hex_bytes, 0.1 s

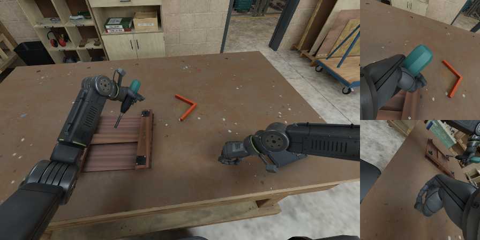R 174 552 267, 1 100 0, -98 1 18, 0, tips 15 34 90, 16 45 91, 6 37 56, -9 35 50, -18 34 45. L -159 465 520, 79 61 5, 38 -42 -82, 0, tips 11 -37 97, 18 -23 95, 6 -33 65, -8 -32 64, -19 -31 62. Base. Camera 593, 0 76 65, 100 0 0

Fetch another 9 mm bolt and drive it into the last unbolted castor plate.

84A8C080080380389FFFF8008008008008008008008008008008008008008008008108938FB7637BF7ACFFF800800800800800800800800800800800800800800800800800800
